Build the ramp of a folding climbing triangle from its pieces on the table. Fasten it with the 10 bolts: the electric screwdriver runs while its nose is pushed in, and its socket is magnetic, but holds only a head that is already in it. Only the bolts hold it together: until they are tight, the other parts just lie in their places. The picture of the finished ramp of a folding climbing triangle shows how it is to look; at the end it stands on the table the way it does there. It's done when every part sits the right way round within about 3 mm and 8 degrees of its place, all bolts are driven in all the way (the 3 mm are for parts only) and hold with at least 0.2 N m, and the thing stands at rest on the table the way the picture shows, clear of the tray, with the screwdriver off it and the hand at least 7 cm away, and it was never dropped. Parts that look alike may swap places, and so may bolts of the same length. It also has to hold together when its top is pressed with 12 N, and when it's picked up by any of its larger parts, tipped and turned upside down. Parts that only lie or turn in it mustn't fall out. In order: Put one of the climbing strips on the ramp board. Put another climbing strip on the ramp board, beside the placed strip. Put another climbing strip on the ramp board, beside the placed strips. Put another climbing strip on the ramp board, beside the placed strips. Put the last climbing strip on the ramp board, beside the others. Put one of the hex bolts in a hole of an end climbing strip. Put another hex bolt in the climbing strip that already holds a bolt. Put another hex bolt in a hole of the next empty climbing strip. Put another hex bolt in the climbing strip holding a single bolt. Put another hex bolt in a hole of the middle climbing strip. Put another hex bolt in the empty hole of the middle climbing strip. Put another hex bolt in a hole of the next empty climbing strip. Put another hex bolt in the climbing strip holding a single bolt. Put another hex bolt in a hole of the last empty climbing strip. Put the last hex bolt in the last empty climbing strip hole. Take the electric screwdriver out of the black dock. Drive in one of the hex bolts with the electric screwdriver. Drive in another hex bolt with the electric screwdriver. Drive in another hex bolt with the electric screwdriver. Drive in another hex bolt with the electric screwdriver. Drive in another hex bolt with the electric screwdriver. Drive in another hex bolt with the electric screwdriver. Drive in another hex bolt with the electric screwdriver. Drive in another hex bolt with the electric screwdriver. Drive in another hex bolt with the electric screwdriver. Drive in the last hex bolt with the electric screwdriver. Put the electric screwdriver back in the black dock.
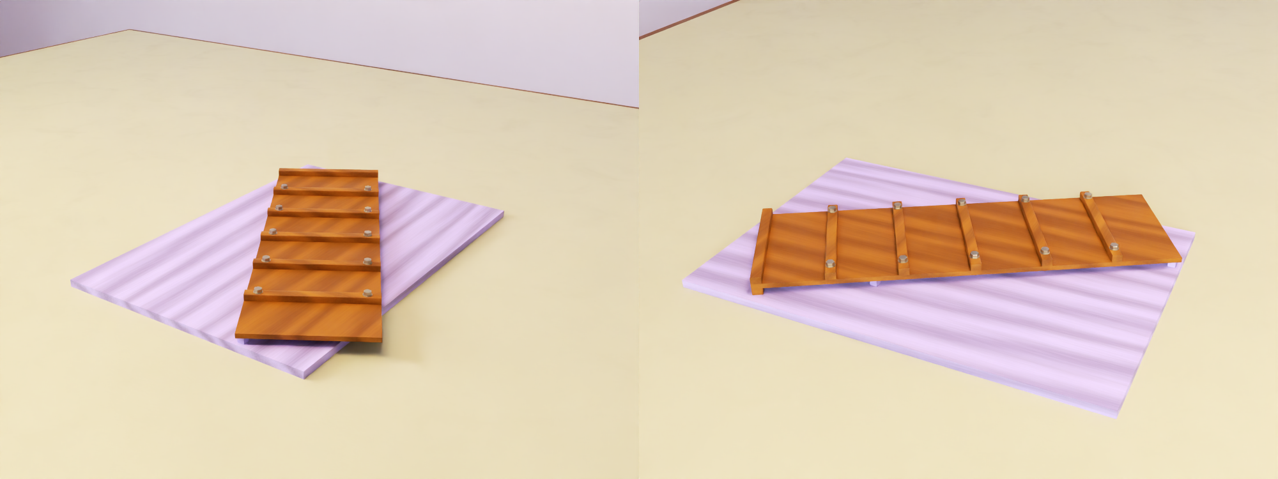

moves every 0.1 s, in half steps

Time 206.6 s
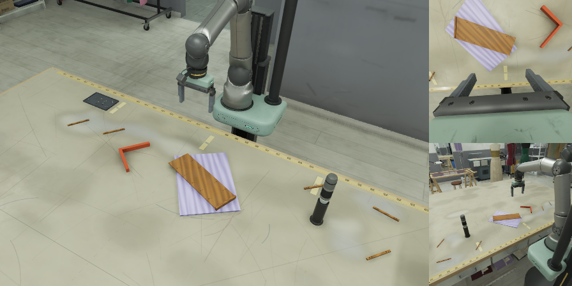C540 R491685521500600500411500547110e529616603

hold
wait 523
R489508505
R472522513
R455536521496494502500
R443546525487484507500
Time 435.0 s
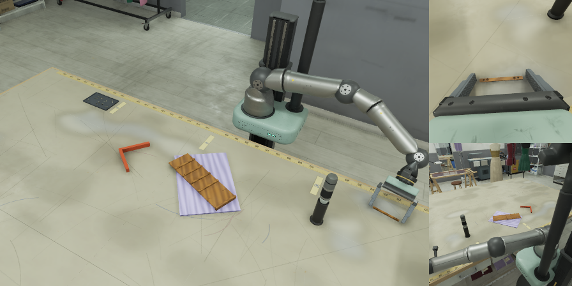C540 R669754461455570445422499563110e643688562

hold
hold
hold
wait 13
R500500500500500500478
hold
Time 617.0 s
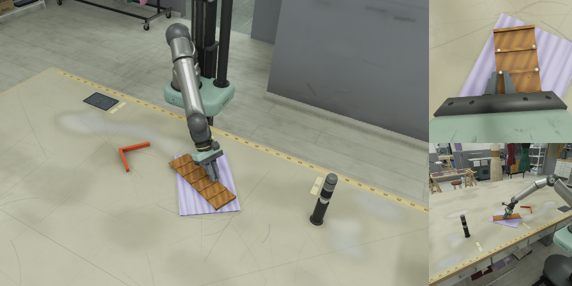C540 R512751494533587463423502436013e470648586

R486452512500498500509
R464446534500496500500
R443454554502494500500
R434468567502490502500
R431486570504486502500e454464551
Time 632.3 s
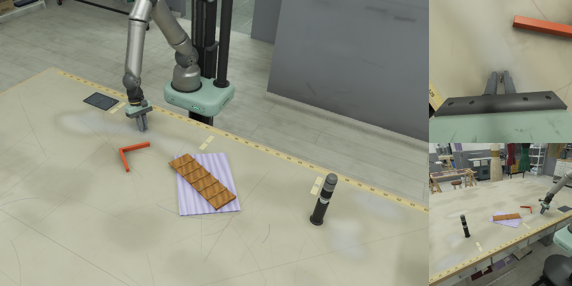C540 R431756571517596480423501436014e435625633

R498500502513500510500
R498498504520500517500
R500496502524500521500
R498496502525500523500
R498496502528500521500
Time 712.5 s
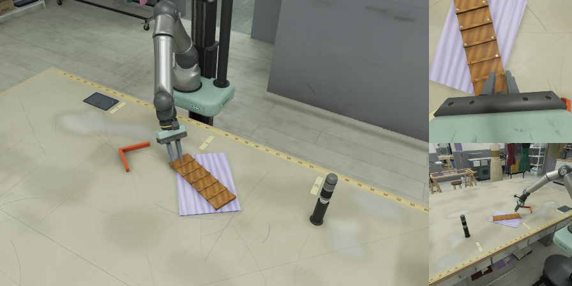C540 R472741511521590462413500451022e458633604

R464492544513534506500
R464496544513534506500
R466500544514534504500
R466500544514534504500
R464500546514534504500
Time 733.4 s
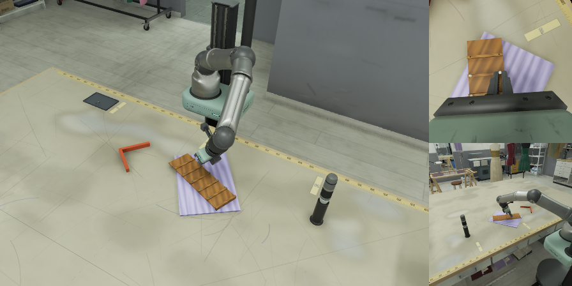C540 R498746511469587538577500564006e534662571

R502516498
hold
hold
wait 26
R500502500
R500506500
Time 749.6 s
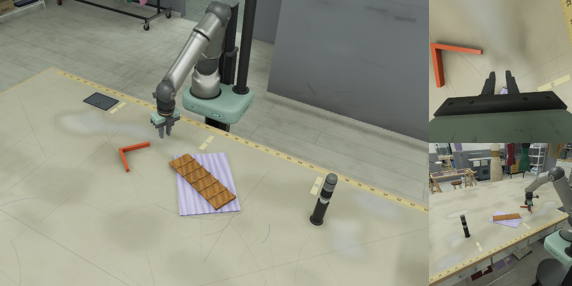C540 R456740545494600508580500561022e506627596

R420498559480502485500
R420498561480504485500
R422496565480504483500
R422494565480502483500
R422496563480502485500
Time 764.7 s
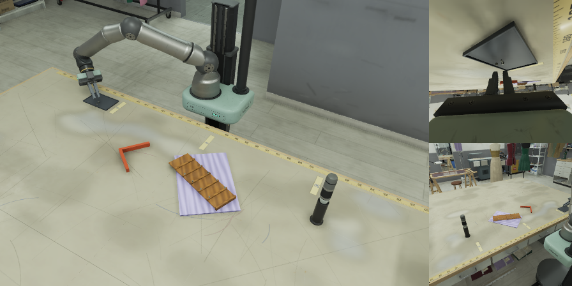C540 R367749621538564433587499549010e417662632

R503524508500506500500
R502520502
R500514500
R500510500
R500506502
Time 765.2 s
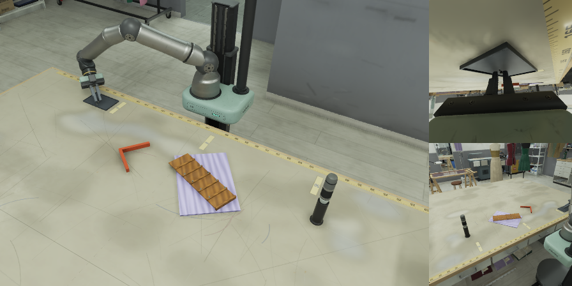C540 R368754622536564432588499547010e416664633

R500504502
R500504500
R500504500
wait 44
R500504500500502500490
hold
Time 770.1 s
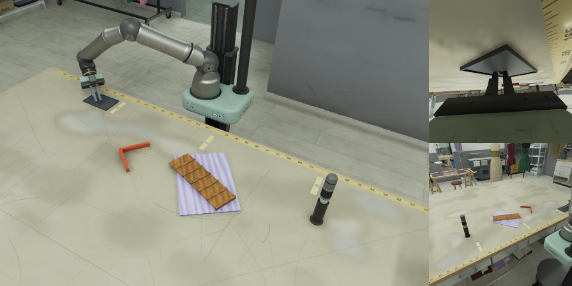C540 R368754622536564432589500546005e415665634

R502504500502500500500
hold
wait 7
R500502500
R502500500
R504498502
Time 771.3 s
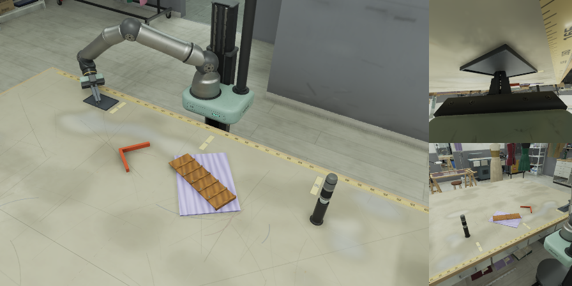C540 R368754622535564432589500546002e416664633

R505498505
R507498509
R509500511
R510500513
R510500515
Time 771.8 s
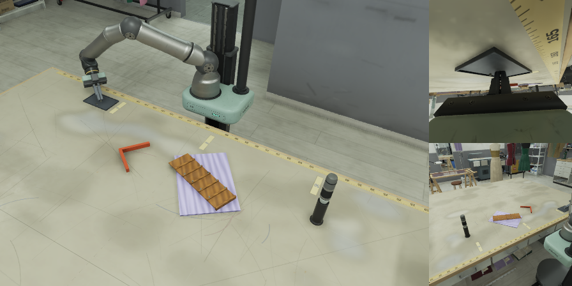C540 R370753625535564432589500546002e416663634

R508502513
R505504507
hold
hold
hold
R500502500500500500514
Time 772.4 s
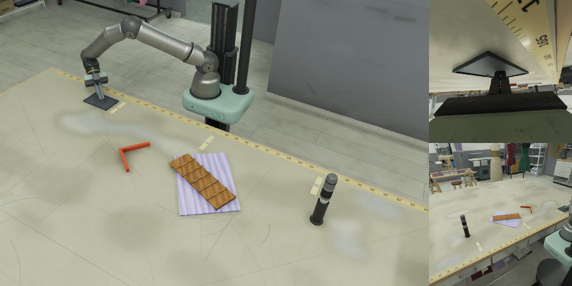C540 R371754627535564432589500546002e416662635

R500502500500500500510
hold
R500502498
hold
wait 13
R498492498
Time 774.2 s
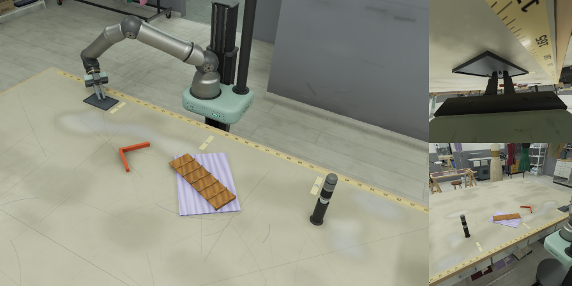C540 R371754627535564432589500546012e416662635

R497476494500498500508
R492470485500496500500
R481476476500492500500
R478484469500490500500
R479490471500492500500
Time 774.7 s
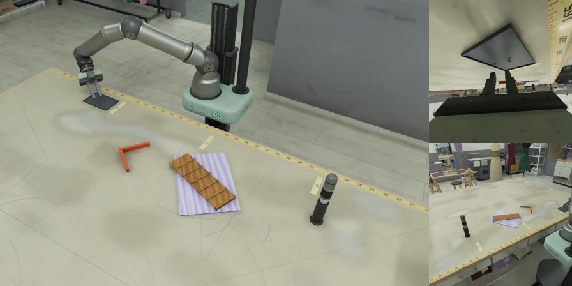C540 R367748621540564434586500552020e417662633

R486496480
R493500491
hold
hold
hold
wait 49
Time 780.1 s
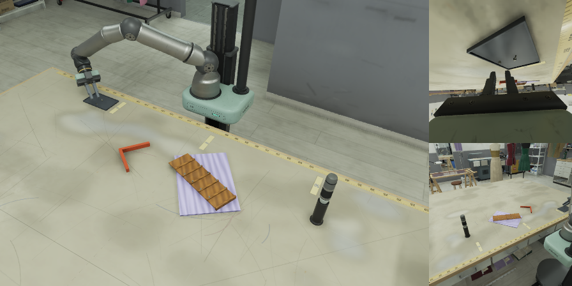C540 R366747619540564435585500552020e416663633

R500500500500500500491
R502512498
R505524495500498500500
R505526495
R502522498
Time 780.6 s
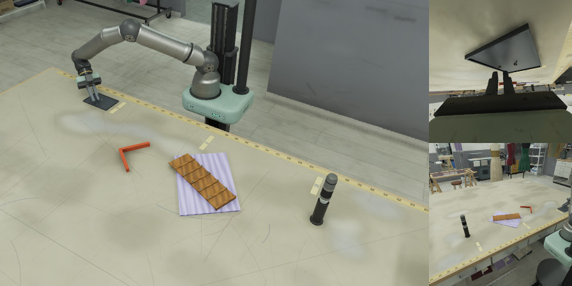C540 R367751618541564435585500553011e415665632

R500512502500504500500
R500504502500510500500
R502500500500512500500
R502502500500510500500
R502504500500506500500e501498492
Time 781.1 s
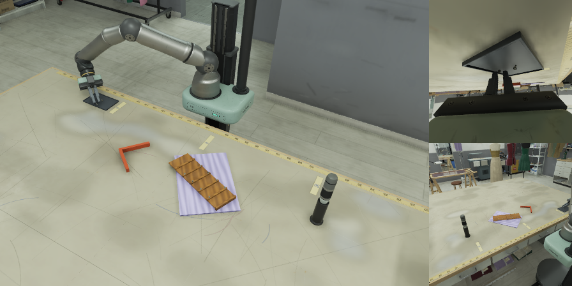C540 R367753618536564432589500546011e416664632

R500506502
R500506500
R500504500
hold
hold
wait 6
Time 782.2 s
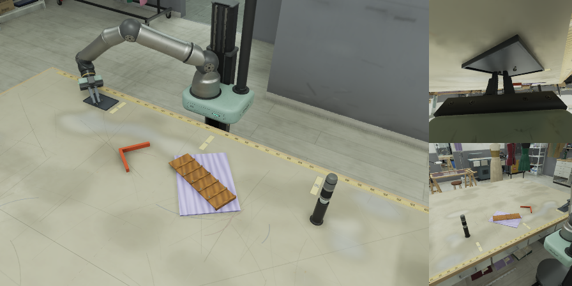C540 R367754618535564432589500546011e416664632

hold
R500504500502500500489
hold
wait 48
R502498500
R504472497
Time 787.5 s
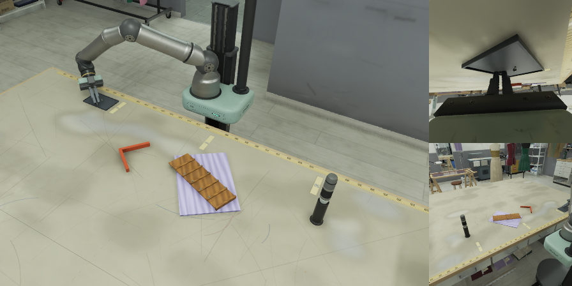C540 R367754619535564432589500545006e416664631

R511444489502500500500
R532434472508498503500
R550440450513498508500
R564458435519496510500
R571476432523496511500
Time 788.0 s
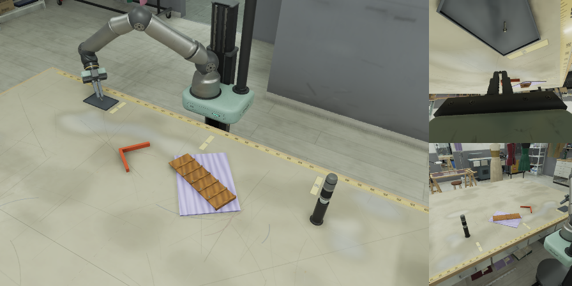C540 R377739608532572439588500547006e430646623

R571490428525496513500
R569494428527494513500
R569498426527494513500e590456453
R569500426525496513500
R571498428524496515500
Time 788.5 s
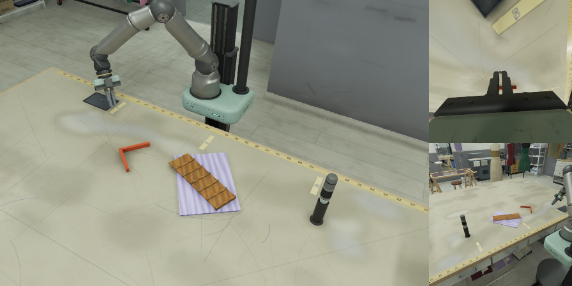C540 R397738588524588459586500550006e455632610

R569496430524496515500
R567498430524496515500
R563502431524496515500
R565502429524494515500
R569502426522494515500
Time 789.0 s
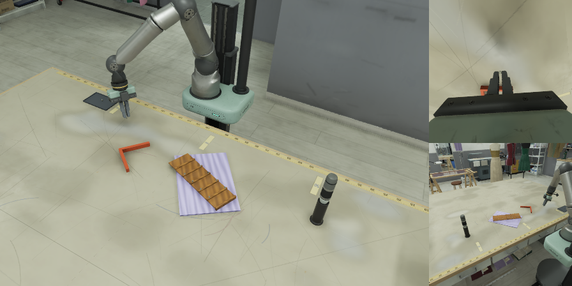C540 R415737569511598482584500554006e477626604

R572502424522496515500
R572500422522496515500e574514455
R570500422522496515500
R570500422524496517500
R569500426524496517500
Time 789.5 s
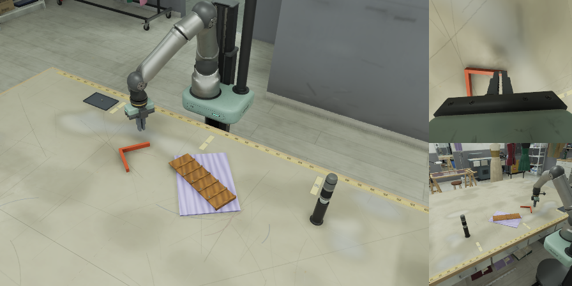C540 R435737548497600504582500558006e497630592

R571498426522496517500
R571498430522496517500
R571500430522496517500
R571502430522494517500
R569504430520494517500
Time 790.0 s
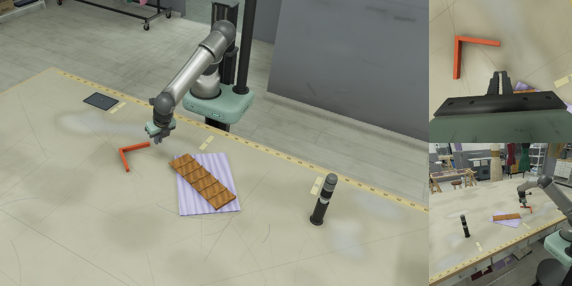C540 R454737528480595525579501561006e515643579

R569508428520496517500
R567514430520496515500
R564524435515498512500
R555532446507498507500
R534538466504498502500
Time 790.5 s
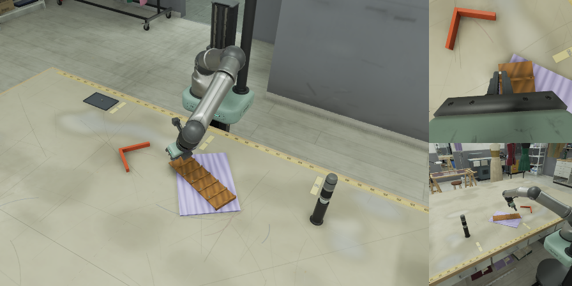C540 R472742510468587538577501564006e524662567

R514538486
R504524497
hold
R500500500
hold
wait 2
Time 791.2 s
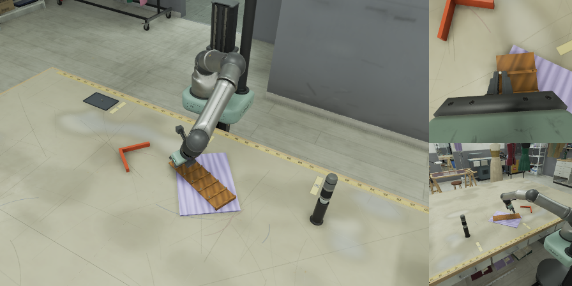C540 R474747508467586538577501564006e525666565

hold
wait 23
R500504500
R500508500
R502508500
R502506500
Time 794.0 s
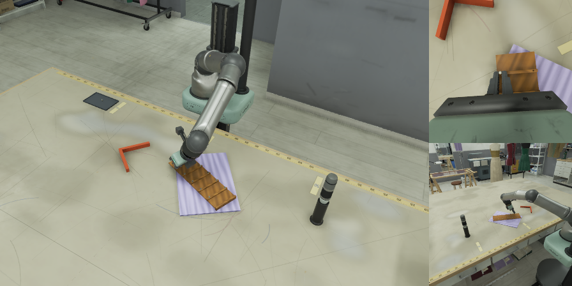C540 R474749508467586538577501564006e525666565

R502506500
R500506500
R500506500
R500506500
hold
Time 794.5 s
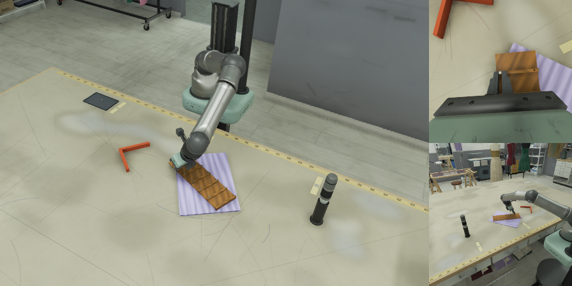C540 R475750508467586538577501564006e525667565

hold
hold
hold
hold
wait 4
R500502500
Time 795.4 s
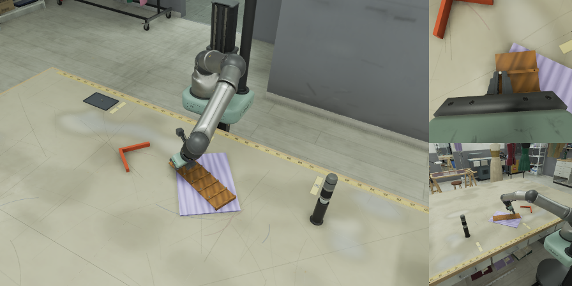C540 R475750508467587538577501564006e525667565

R500506500
R500506500
R500506500
hold
R500502502500500500514
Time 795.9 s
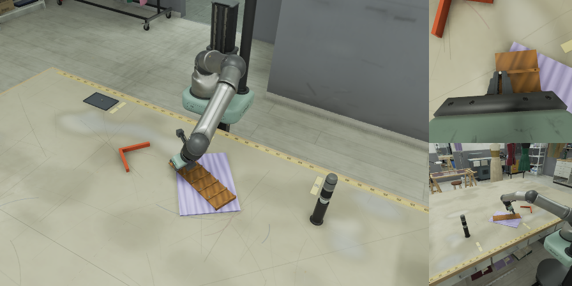C540 R475751508467586538577501564006e525668564

R500502502500500500507
hold
hold
hold
hold
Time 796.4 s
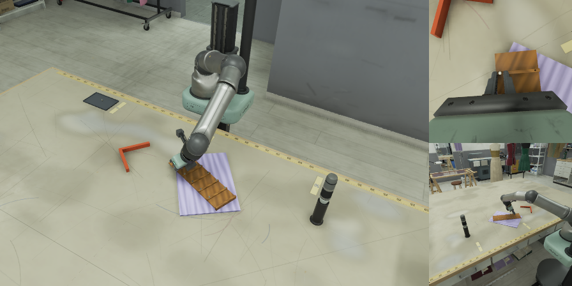C540 R475751508467586538577501564013e525668564

hold
hold
hold
hold
hold
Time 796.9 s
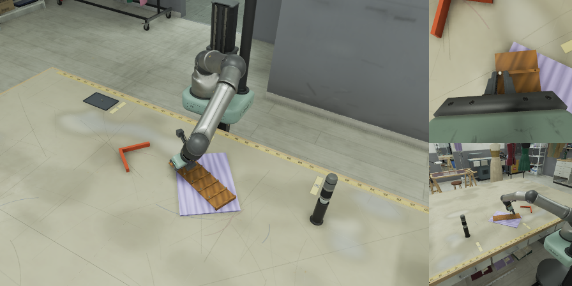C540 R475751508467586538577501564013e525668564

hold
hold
hold
hold
hold
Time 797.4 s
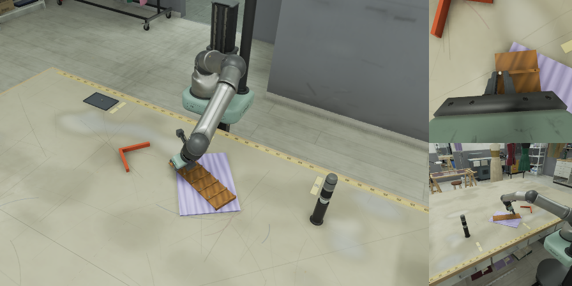C540 R475751508467586538577501564013e525668564

hold
hold
hold
hold
hold
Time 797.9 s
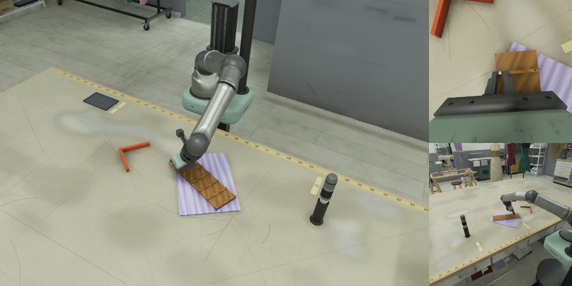C540 R475751508467586538577501564013e525668564

hold
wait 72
R498494502
R493472507
R485454520498496498509
R469454541495486495500
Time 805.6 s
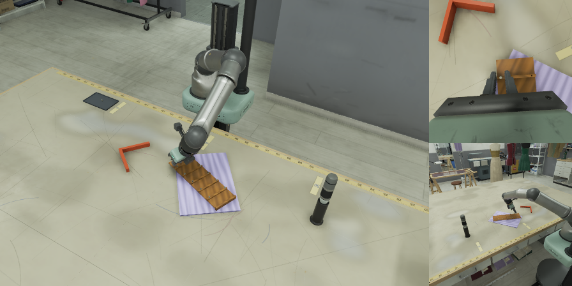C540 R472745511467587536575501566022e525663567

R455466555491474493500
R455480557491468489500
R462490550492466487500
R464494544492466487500e478440546
R464496544492466487500
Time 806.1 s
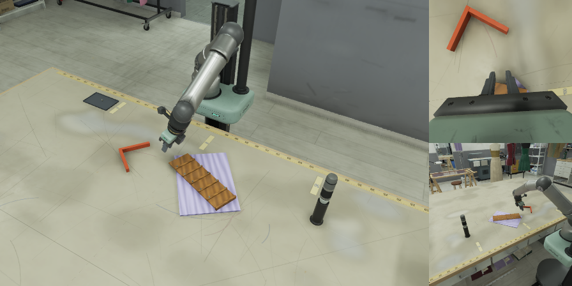C540 R461741526469593518551500586022e521643581

R464498544492466487500
R462498546493468487500
R464496546496466485500
R464496544496466483500
R466496546496466483500
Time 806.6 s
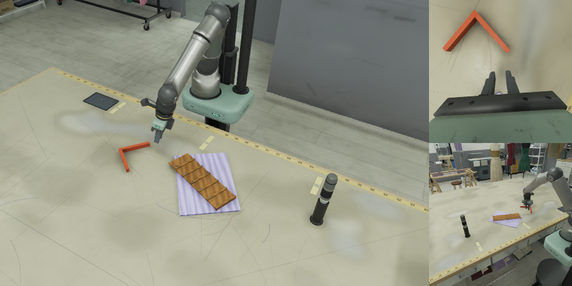C540 R451740538479598504521500598022e508629593

R466498546498466484500
R464500544498466484500
R463502542500466484500
R463500542500468484500
R463500542502466484500
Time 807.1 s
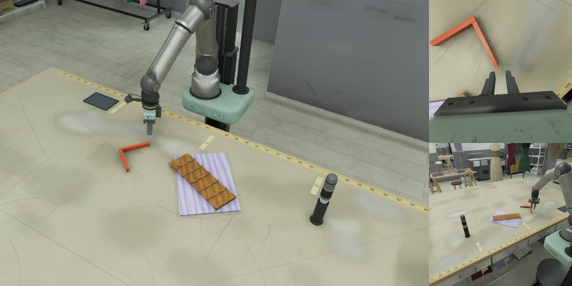C540 R441740550494600499489500599022e492624602

R463500542504466484500
R465500542504466484500
R464498546504466484500
R460498548506466485500
R460498546508466485500
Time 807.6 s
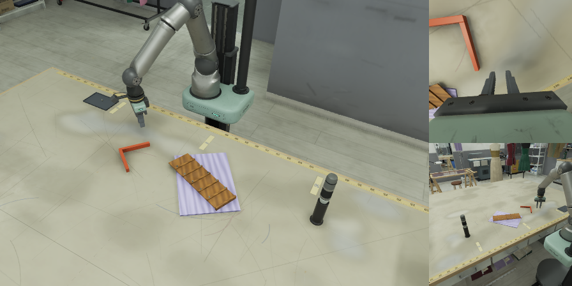C540 R430740562509600504457500591022e481624605

R462498544508466487500
R464498544508466487500
R462496544510466487500
R462496544512466487500
R462498546511466489500
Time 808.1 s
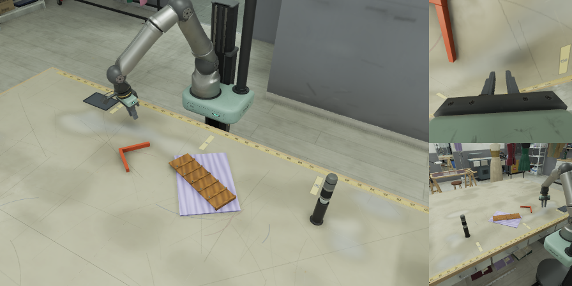C540 R420739575518597517430500572022e471627604

R460500546511466489500
R460500546513466490500
R460500544513466492500
R460498544513466493500
R459498541515466494500
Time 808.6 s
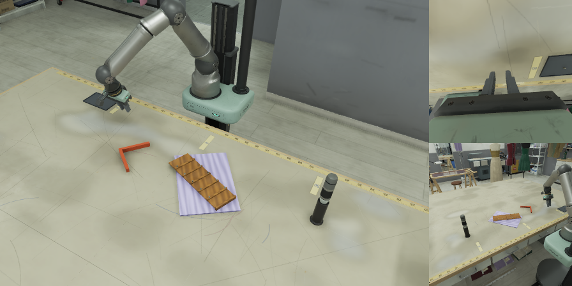C540 R409738587518592534411500546022e464631602

R459500541515466494500
R461500542515466496500
R462500546517466496500
R461500542517466496500
R461500540516466498500
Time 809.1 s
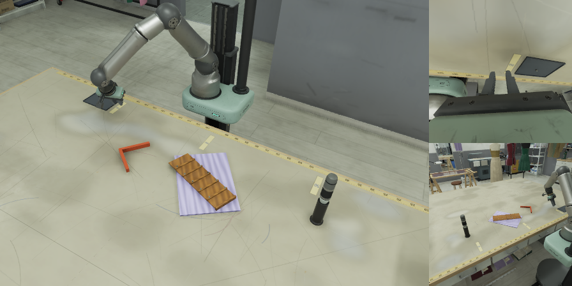C540 R398738598508585552401501515022e459635600

R463500542516466500500
R463500542516466500500e503506490
R461498542516466502500
R461498538516466502500
R461498540516466504500
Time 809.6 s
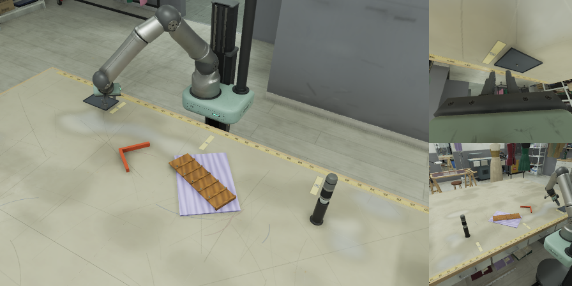C540 R387738610489576564402501482022e459636599

R461498540516466504500
R461500540515466506500
R459504541515466506500
R454514547513468506500
R452524551511472505500
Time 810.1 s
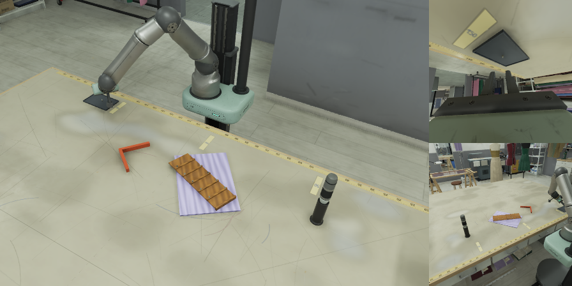C540 R375740622465566566412501453022e459637597

R465534538507482505500
R481536520
R491522509500498502500
hold
hold
